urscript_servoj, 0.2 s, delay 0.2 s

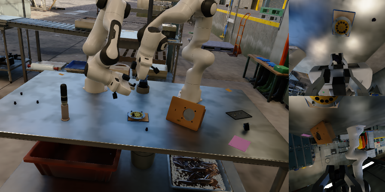R joints -96 -22 114 139 87 87 -140, 423 -50 960, -34 85 -40, -94 -31 14, 10. L joints 50 -1 -6 132 20 44 -48, 426 -24 1025, -8 -24 -97, 97 19 -13, 26. Camera 1668 51 1460, -91 -2 -40, -6 99 9
servoj([-1.6708, -0.3757, 1.9914, 2.4238, 1.5137, 1.5247, -2.4408]) # right
rq_move(224) # right
servoj([0.8675, -0.0144, -0.1087, 2.3027, 0.3407, 0.7680, -0.8360]) # left
rq_move(171) # left

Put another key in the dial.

rq_move(255) # right
servoj([0.8690, 0.0382, -0.0986, 2.3161, 0.4159, 0.7040, -0.8957]) # left
